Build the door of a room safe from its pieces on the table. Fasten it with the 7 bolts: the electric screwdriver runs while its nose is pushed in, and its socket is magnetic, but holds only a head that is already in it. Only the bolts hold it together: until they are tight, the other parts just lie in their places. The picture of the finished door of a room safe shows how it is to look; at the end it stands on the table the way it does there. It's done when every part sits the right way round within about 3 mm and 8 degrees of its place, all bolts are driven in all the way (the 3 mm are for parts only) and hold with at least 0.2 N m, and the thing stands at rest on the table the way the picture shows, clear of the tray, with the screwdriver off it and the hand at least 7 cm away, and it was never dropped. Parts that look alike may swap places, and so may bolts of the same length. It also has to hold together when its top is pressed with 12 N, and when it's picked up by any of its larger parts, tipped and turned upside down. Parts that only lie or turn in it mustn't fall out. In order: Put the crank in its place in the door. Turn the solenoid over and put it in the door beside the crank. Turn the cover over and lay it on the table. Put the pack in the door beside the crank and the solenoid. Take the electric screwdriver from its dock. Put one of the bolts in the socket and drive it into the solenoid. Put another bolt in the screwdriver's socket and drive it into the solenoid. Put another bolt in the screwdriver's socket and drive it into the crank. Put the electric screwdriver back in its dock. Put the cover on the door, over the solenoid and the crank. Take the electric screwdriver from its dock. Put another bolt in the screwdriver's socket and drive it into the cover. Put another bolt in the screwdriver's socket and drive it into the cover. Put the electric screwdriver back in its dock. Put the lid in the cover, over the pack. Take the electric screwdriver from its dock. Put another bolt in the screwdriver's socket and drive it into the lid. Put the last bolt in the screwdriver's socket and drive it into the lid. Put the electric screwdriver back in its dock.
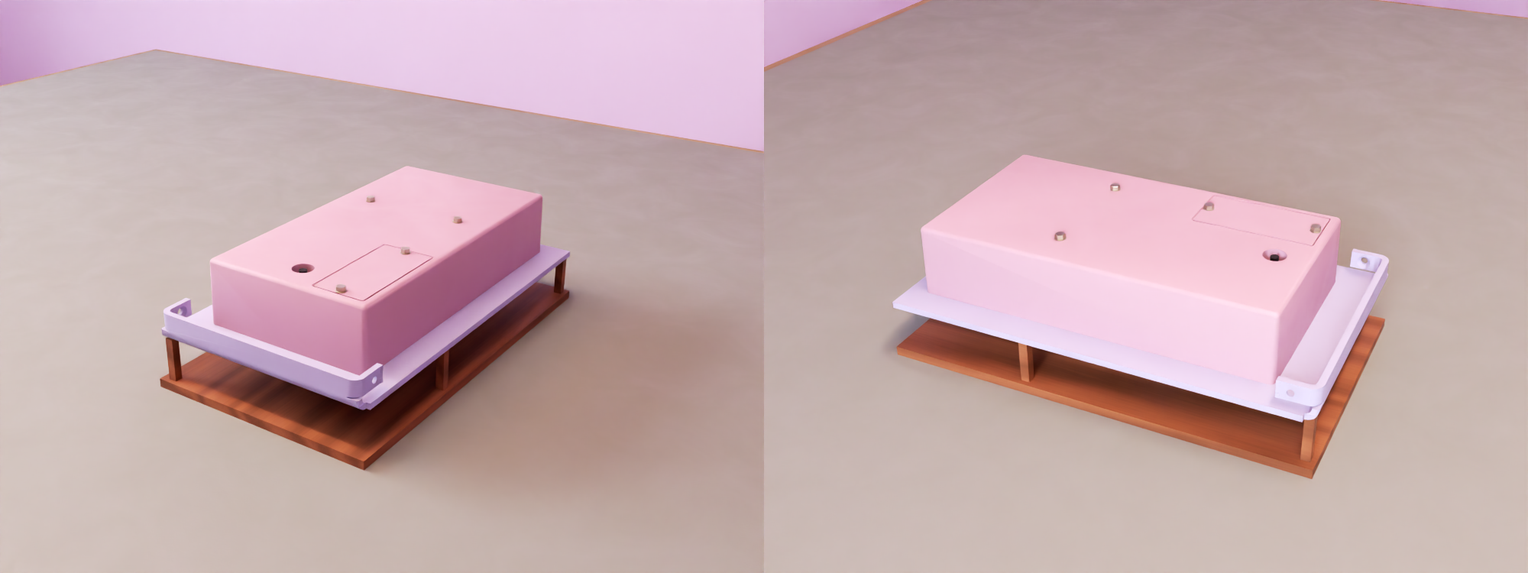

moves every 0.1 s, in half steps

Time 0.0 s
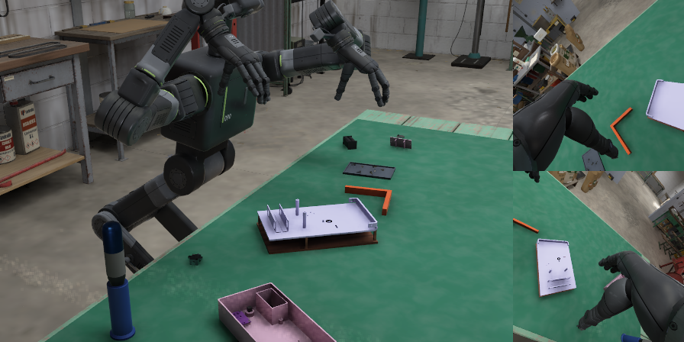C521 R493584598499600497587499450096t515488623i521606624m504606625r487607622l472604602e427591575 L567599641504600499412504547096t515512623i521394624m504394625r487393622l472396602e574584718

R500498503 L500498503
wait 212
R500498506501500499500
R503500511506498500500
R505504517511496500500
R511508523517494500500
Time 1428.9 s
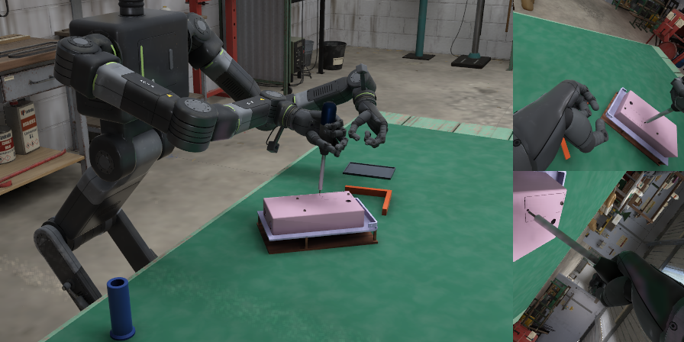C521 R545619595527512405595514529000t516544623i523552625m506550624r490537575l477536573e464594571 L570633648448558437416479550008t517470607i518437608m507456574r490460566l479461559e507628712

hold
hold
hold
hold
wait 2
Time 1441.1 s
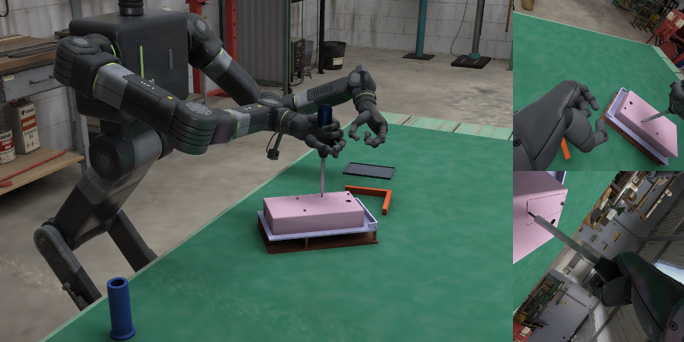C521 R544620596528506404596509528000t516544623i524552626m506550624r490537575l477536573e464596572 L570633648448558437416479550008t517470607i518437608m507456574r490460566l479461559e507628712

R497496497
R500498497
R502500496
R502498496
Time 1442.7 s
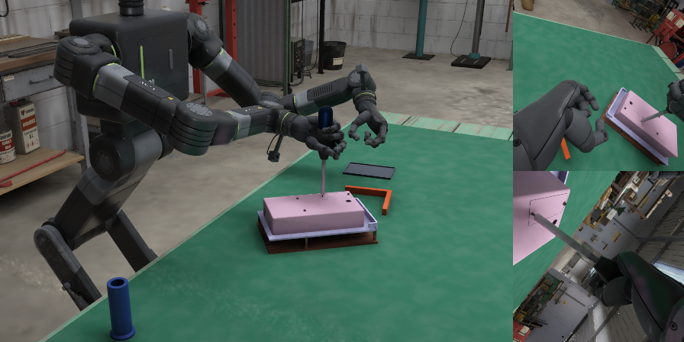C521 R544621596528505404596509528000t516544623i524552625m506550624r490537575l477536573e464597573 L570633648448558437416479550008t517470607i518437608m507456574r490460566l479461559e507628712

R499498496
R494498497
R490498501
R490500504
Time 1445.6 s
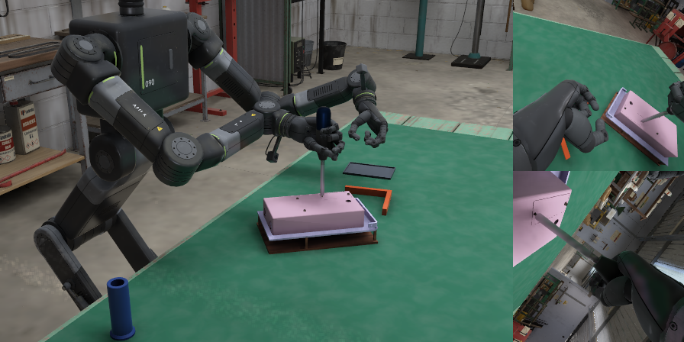C521 R543621595528505404596509528000t517544623i524552625m506550624r490537575l477536572e454617578 L570633648448558437416479550008t517470607i518437608m507456574r490460566l479461559e507627712

R504498507
R504498504
R500496500
R499496493
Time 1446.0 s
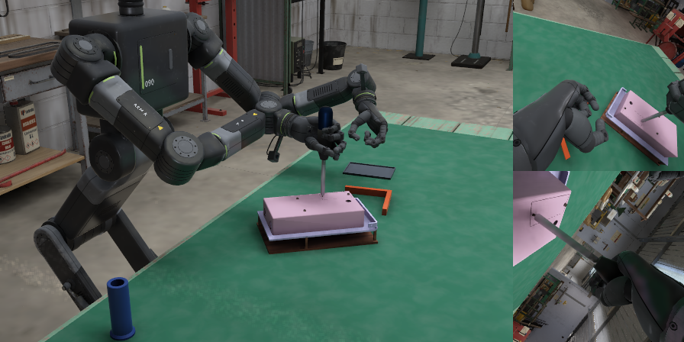C521 R544621596528505404595510528000t517544623i524552625m506550624r490537575l477536572e455617579 L570633648448558437416479550008t517470607i518437608m507456574r490460566l479461559e507627712

R496496490i498493498
hold
R494496500
R490496507
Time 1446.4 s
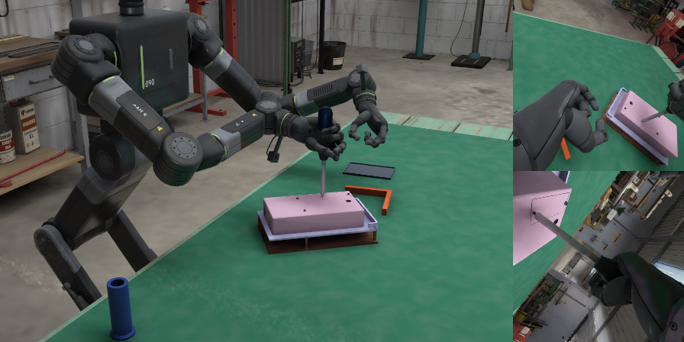C521 R544621595528506404596509528000t517544623i524552626m506550624r490537575l477536572e455617578 L570633648448558437416479550008t517470607i518437608m507456574r490460566l479461559e507627712

hold
R491498505
R497500503t501506498
R500498500
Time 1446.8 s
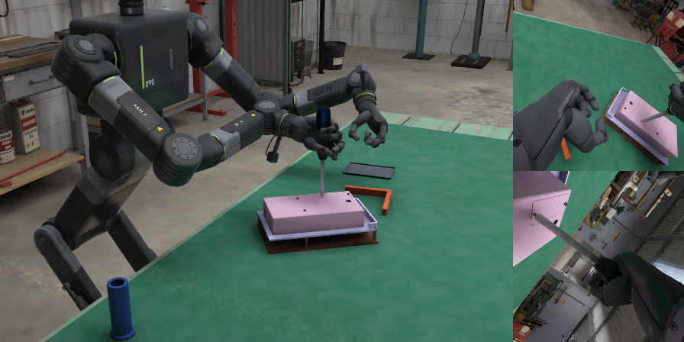C521 R543621596528505404596508528000t517544623i524552626m506550624r490537575l477536572e454617579 L570633648448558437416479550008t517470607i518437608m507456574r490460566l479461559e507627712

R501498499
hold
hold
hold
hold
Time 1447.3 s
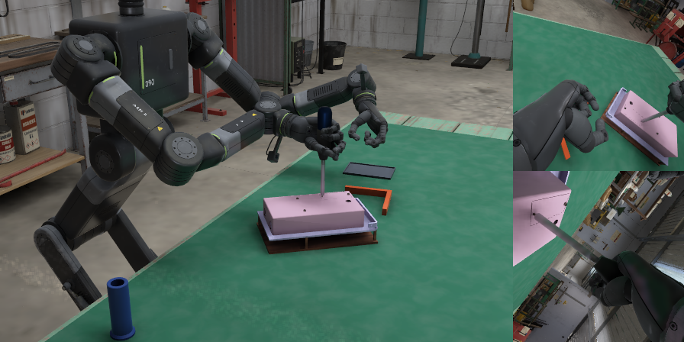C521 R544621595528505404596509528000t517544623i524552626m506550624r490537575l477536572e455617579 L570633648448558437416479550008t517470607i518437608m507456574r490460566l479461559e507627712

R497498500e452582574
hold
R494506497i498493497
R499500499
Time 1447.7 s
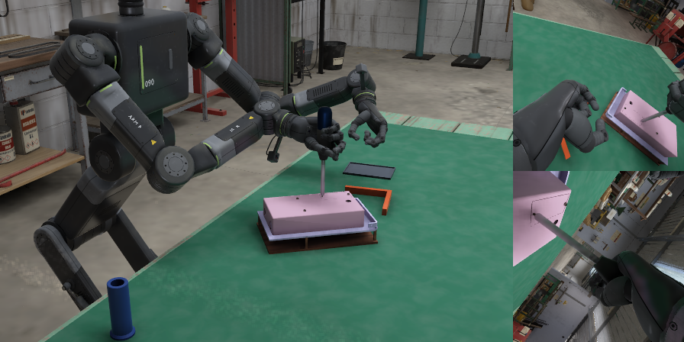C521 R544621595528505404596509528000t516544623i524552626m506550624r490537575l477536572e449627588 L570633648448558437416479550008t517470607i518437608m507456574r490460566l479461559e507627712

hold
R497504497m500497499
R496504498
R497506500
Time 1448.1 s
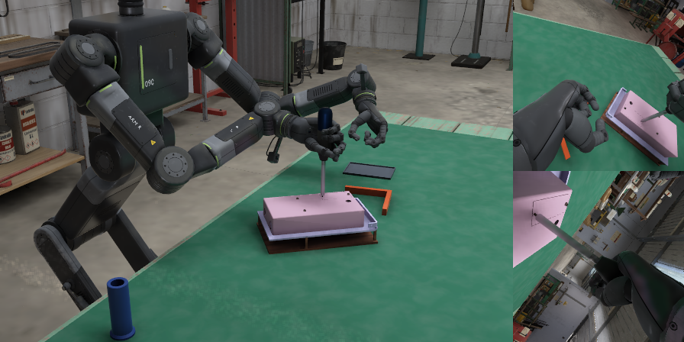C521 R544622595528506404595509528000t516544623i524551625m506550624r490537575l477536572e448627588 L570633648448558437416479550008t517470607i518437608m507456574r490460566l479461559e507627712

hold
hold
hold
hold
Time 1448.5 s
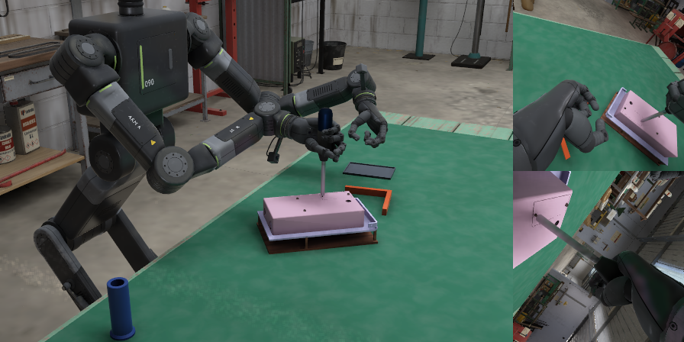C521 R544622595528506404595509528000t516544623i524551625m506550624r490537575l477536572e448627588 L570633648448558437416479550008t517470607i518437608m507456574r490460566l479461559e507627712

R497504500
hold
hold
R497506500
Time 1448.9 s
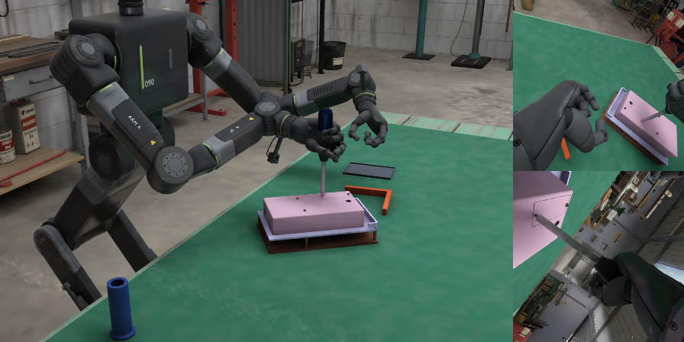C521 R544622595528506404595509528000t516544623i524551625m506550624r490537575l477536572e448627588 L570633648448558437416479550008t517470607i518437608m507456574r490460566l479461559e507627712

hold
hold
hold
hold
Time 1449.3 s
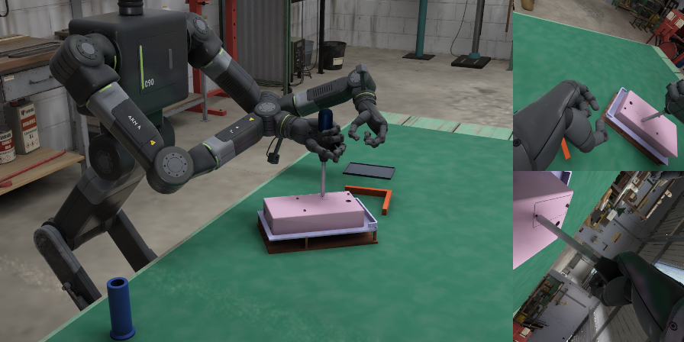C521 R544622595528506404595509529000t516544623i524551625m506550624r490537575l477536572e448627588 L570633648448558437416479550008t517470607i518437608m507456574r490460566l479461559e507627712

hold
hold
hold
R496506498
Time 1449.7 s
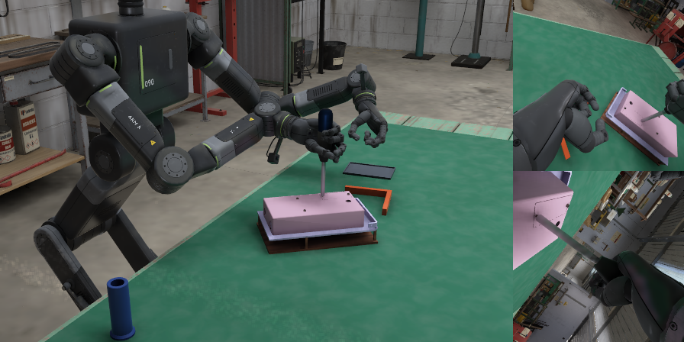C521 R544623595528506404595509529000t516544623i524551625m506550624r490537575l477536572e448627588 L570633648448558437416479550008t517470607i518437608m507456574r490460566l479461559e507627712

hold
hold
hold
Rt502507497
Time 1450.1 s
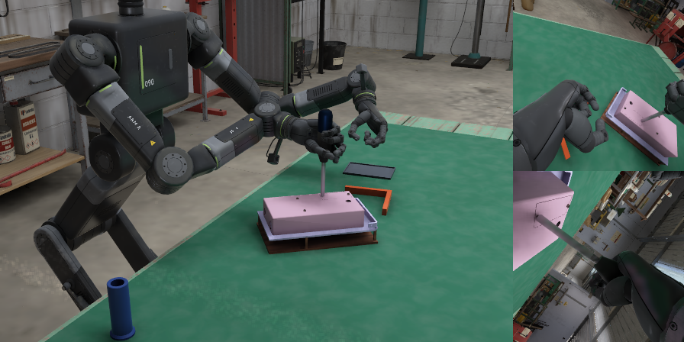C521 R544623595528506404595509529000t516544623i524551625m506550624r490537575l477536572e448627588 L570633648448558437416479550008t517470607i518437608m507456574r490460566l479461559e507627712

hold
R497504500
hold
R496504501
